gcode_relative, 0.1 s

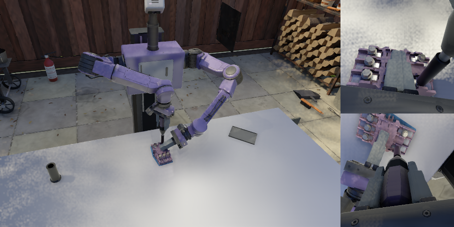R 452 -47 162, 0 0 -100, -79 -61 0, 34. L 493 -60 50, 4 -91 -41, -100 -5 0, 0. Base. Camera 1320 -309 958, -74 25 -62, 29 96 4

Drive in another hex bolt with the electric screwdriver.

T1 G91 G1 X-1.3 Y-2.8 Z4.8 A-0.3 B-0.7 C1.0 S0.0
